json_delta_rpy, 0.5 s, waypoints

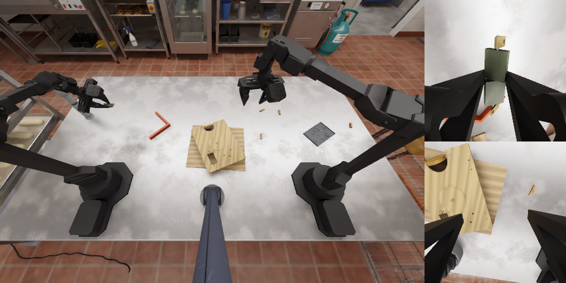R 316 -158 1007, -3 5 -100, 21 -98 -5, 66. L 418 522 892, 31 -27 -91, 93 -13 35, 20. Head 0 60. Camera -93 0 1412, 50 0 -87, 0 -100 0

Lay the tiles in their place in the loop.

{"right": {"position": {"x": 9.1, "y": 47.7, "z": -20.7}, "rotation": {"roll": 9.2, "pitch": -8.9, "yaw": 28.1}}, "left": {"position": {"x": 34.8, "y": -152.6, "z": 27.2}, "rotation": {"roll": -1.9, "pitch": -13.5, "yaw": -28.5}, "grip": 0.15}}
